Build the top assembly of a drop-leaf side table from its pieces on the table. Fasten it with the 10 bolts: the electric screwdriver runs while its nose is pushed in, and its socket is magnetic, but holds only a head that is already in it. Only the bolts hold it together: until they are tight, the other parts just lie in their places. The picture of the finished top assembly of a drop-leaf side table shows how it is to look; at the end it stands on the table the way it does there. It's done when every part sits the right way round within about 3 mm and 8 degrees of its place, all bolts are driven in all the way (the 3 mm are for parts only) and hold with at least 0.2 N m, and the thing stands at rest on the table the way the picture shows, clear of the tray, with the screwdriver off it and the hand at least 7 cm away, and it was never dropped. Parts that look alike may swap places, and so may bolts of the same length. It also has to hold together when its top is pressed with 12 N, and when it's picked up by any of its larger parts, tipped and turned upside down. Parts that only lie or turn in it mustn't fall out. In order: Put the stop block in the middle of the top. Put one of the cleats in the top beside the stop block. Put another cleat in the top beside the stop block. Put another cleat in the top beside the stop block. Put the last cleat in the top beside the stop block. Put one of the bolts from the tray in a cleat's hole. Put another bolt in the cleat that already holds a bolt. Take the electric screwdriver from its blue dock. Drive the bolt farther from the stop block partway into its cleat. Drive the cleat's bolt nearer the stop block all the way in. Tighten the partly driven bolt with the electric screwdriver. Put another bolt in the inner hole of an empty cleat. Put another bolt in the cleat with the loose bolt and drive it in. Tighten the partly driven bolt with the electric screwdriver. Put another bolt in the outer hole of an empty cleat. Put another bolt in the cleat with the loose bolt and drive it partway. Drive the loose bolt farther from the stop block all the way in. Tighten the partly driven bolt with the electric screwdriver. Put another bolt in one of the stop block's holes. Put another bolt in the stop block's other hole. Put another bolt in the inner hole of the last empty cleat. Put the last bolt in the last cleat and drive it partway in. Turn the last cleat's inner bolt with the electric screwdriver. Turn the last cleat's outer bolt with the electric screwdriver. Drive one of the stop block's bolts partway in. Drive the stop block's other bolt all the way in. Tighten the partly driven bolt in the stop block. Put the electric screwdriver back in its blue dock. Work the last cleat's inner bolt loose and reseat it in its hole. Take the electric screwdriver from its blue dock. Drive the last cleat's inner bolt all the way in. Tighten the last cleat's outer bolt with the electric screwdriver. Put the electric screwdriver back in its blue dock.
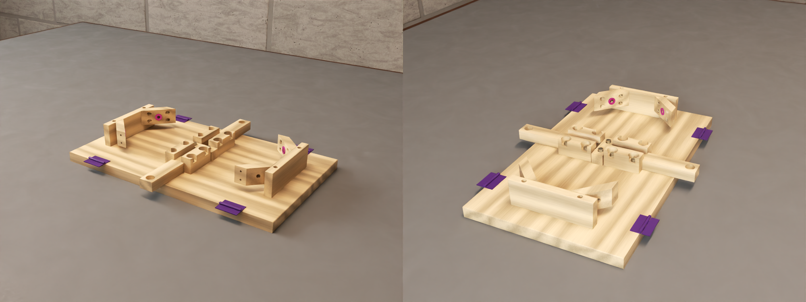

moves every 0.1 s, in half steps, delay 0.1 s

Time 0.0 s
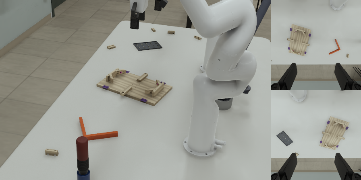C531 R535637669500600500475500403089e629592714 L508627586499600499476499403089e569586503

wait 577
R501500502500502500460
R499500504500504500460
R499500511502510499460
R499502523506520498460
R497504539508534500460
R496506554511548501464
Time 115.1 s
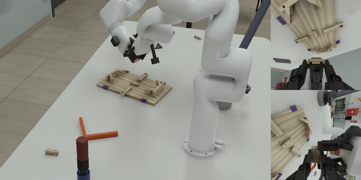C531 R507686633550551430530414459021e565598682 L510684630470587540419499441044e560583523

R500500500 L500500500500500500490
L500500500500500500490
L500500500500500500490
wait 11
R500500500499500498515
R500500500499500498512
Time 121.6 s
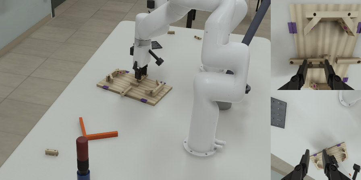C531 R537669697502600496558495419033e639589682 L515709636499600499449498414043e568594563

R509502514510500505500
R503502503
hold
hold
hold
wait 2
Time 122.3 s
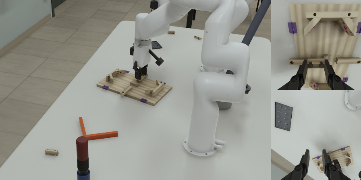C531 R538670699500600500558500419033e642590681 L516709636499600499449498414043e568594563

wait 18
L500502500
L502506499
L502512499
L502516499
L500520500
L501516502
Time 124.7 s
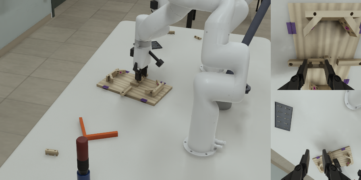C531 R538670699500600500558500419033e642590681 L516712636499600499449498414043e568595565

L500514500
hold
L497506499
hold
L497502499
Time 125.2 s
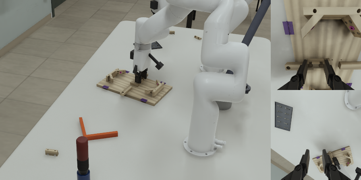C531 R538670699500600500558500419033e642590681 L516714636499600499449498414043e568596566

hold
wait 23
L500500500500498500515
L500500500500498500509
hold
hold
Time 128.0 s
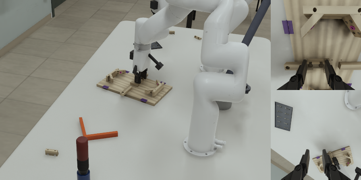C531 R538670699500600500558500419033e642590681 L515714636499600499449498414053e568596566

hold
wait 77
R501500504500500500492
R502500508 L500496500
R504498520500504500500 L500486500
R509498535500506500500 L501472502
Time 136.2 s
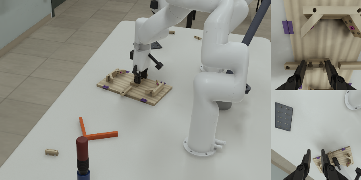C531 R539670700500600500557500418025e642590681 L515713636499600499449498414052e568595565

R514500557500510500500 L500458500
R522506577500514500500 L500446500e504482472
R527510594500518500500 L497438499
R530512604500520500500 L503434501
R530514602500518500500 L500438500
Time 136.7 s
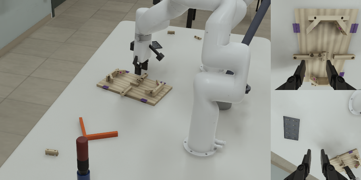C531 R545672724500600500545500410025e641590678 L515697636499600499449499414052e568591557

R530518604500518500500 L501446502
R527520600502518499500 L500466500
R526524603502520499500 L499478503
R525528599502518499500e455484525 L500492500
R527532600502518499500
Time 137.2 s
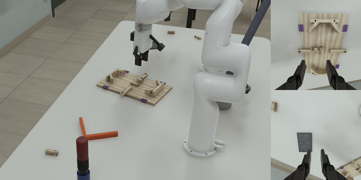C531 R552677747500600499531499405025e630586681 L515691636499600499449498414052e567589553

R530534602503518501500
R530536604501518502500 L500500500
R530538604501518502500
R527542600502518499500
R526544597502518499500
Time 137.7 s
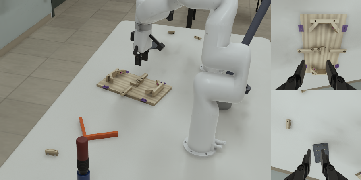C531 R560687774500600499515499401025e612583691 L515691636499600499449498414052e567589553

R521546592502518499500
R519550593503518501500
R520552590503516501500
R522546583503514501500
R518542570500512500500
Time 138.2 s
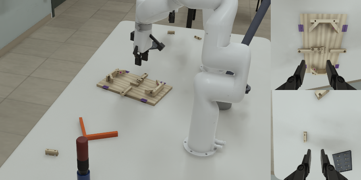C531 R567700799500600500499500400025e590589706 L515691636499600499449498414052e567589553

R511536549500508500500
R507534529501506502500
R501534516
R499534504
R499532498502500499500
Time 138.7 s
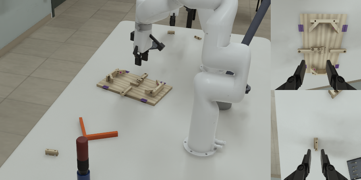C531 R568708804499600499496499400025e583595714 L515691636499600499449498414052e567589553

R499518498
R499510498
hold
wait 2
R498500501
hold
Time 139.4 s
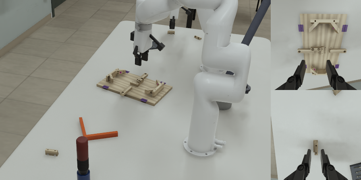C531 R568711804500600500496500400025e582596715 L515691636499600499449498414052e567589553

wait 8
R500502500
R500504500
R499510498
R499516498
R499524498
